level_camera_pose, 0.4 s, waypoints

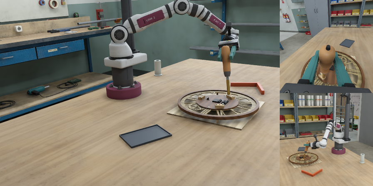R 330 237 1109, -38 24 -89, -89 16 42, 34. Camera 428, -2 31 95, 100 6 0
R583559527462524411411516542034

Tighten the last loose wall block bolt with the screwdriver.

R582556529462521410411518542000
